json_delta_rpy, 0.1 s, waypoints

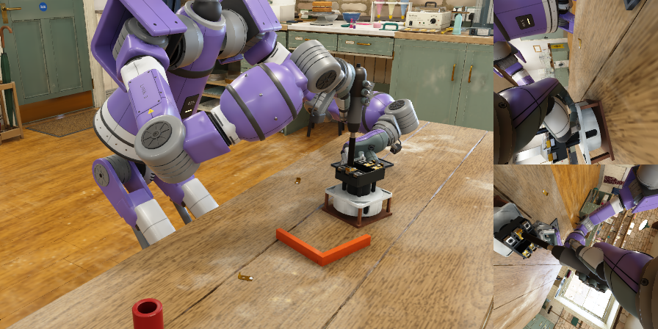R 542 10 1013, 67 66 -35, -73 67 -14, 0, tips 65 96 79, 21 36 80, 5 31 71, -11 30 66. L 496 52 812, 37 -76 -54, 90 44 0, 0, tips 16 -41 105, 19 -50 107, 7 -45 63, -11 -43 56. Base. Camera 883 -948 1254, -53 77 -36, 82 57 0

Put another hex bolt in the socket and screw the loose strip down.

{"right": {"position": {"x": 0.0, "y": 0.0, "z": -1.1}, "rotation": {"roll": 0.0, "pitch": 0.8, "yaw": -0.4}, "thumb": {"thumb_x": -0.8, "thumb_y": -0.3, "thumb_z": 0.7}, "index": {"index_x": 0.0, "index_y": -0.1, "index_z": -2.1}, "middle": {"middle_x": 0.0, "middle_y": 1.3, "middle_z": -2.5}, "ring": {"ring_x": -0.2, "ring_y": 2.0, "ring_z": -2.9}}, "left": {"position": {"x": -1.2, "y": 0.3, "z": -8.0}, "rotation": {"roll": -0.1, "pitch": -0.1, "yaw": 0.1}, "thumb": {"thumb_x": 3.0, "thumb_y": -9.1, "thumb_z": -4.9}, "index": {"index_x": 2.3, "index_y": 8.9, "index_z": -5.9}, "middle": {"middle_x": 0.0, "middle_y": 0.0, "middle_z": -0.1}, "ring": {"ring_x": 0.0, "ring_y": 0.3, "ring_z": 0.4}}, "base": {"forward": 0.4, "left": 0.0, "turn_left": 0.0}}
